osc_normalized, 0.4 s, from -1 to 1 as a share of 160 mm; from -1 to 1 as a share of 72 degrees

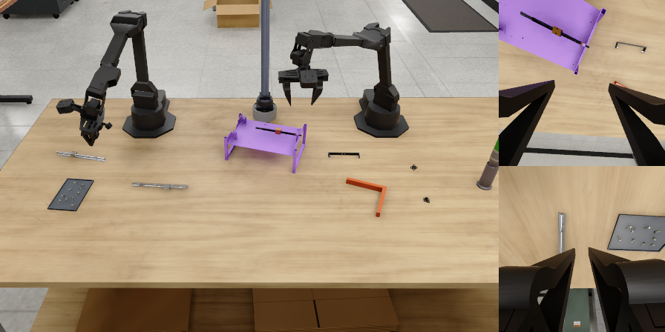R 341 -600 114, -2 -32 -95, 100 1 -2, 16. L 334 108 260, 5 1 -100, -7 100 1, 66. Camera 1519 -42 956, -78 -1 -63, -1 100 -1

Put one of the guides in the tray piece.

[-0.297, -0.265, -0.178, -0.018, -0.016, -0.150, 0.51, 0.000, 0.000, 0.000, 0.000, 0.000, 0.000, -1.00]
